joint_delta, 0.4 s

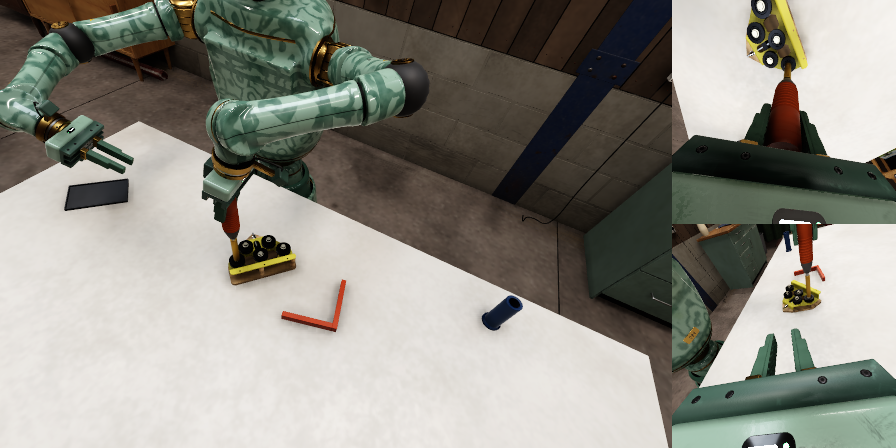R joints 88 38 -82 77 -60 83 -107, 533 -75 198, -28 86 -42, 95 30 -2, 22. L joints -50 134 60 99 -87 81 121, 532 216 223, 5 -22 -97, 98 18 1, 36. Torso joints 251. Base. Camera 851 551 711, -63 -20 -75, -44 88 14

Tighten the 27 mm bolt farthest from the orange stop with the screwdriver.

R501499500499499501501500 L495498499501500494500491 B500500500
